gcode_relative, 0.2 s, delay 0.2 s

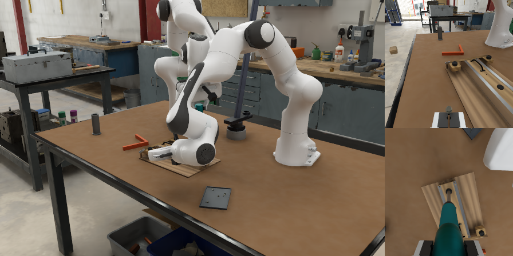R 394 115 263, 0 0 -100, 97 -22 0, 34. L 571 120 137, -25 -93 -28, -97 26 0, 2. Camera 1456 1134 686, -67 -67 -33, -70 71 -1

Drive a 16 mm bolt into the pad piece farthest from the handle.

T1 G91 G1 X-0.5 Y-13.1 Z0.0 A3.8 B-0.1 C0.0 S0.2
T2 G91 G1 X0.0 Y0.0 Z0.0 A0.0 B0.0 C0.0 S0.0
